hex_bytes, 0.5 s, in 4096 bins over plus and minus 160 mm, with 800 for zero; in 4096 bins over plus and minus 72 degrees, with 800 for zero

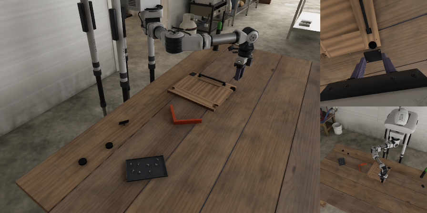R 430 574 1040, 0 100 0, 62 0 78, 46. Base. Camera 672, 0 60 80, 100 0 0

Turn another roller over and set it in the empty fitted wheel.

8B27FCA1C800800800A2C800800800
